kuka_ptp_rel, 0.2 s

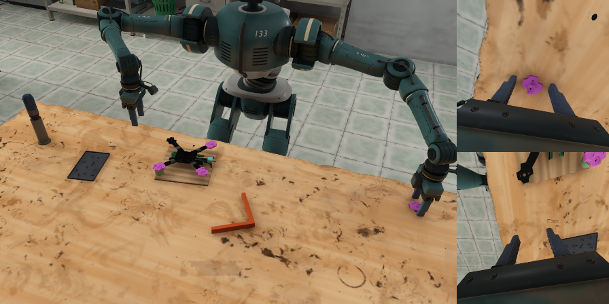R joints 110 68 -114 116 -86 82 -54, 398 -307 129, 0 0 -100, 98 18 0, 55. L joints 85 77 -111 52 106 -70 -108, 381 671 15, 0 -1 -100, 99 17 0, 66. Torso joints 325. Base. Camera 1360 383 905, -73 -26 -63, -34 94 0

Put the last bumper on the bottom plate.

R: PTP_REL {A1 0.03, A2 -0.07, A3 0.02, A4 -0.01, A5 0.03, A6 0.04, A7 0.05}
L: PTP_REL {A1 -0.88, A2 -0.36, A3 0.08, A4 -0.44, A5 0.53, A6 0.59, A7 -0.23}
